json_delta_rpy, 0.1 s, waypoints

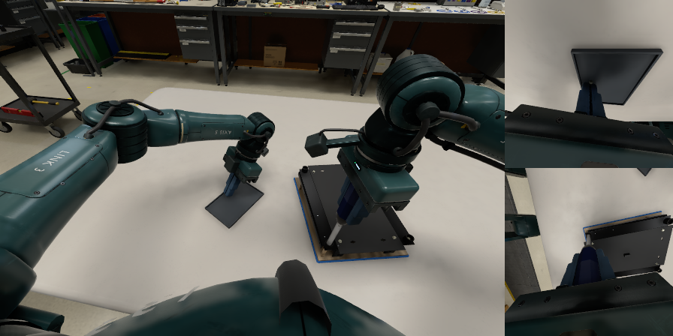R 340 -117 949, -1 -1 -100, 97 26 -1, 29. L 473 148 778, -35 36 -87, -72 -69 0, 2. Base. Head 10 45. Camera 109 14 1255, 70 12 -71, 17 -98 0

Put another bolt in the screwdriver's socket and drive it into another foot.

{"right": {"position": {"x": -0.1, "y": -0.2, "z": -1.8}, "rotation": {"roll": 0.0, "pitch": 0.1, "yaw": 0.0}, "grip": 0.00}, "left": {"position": {"x": 0.2, "y": 0.1, "z": -0.7}, "rotation": {"roll": -0.5, "pitch": -0.3, "yaw": 0.4}, "grip": 0.00}, "base": {"forward": -0.4, "left": 1.0, "turn_left": 0.0}, "head": {"pan": -0.5, "tilt": -0.4}}
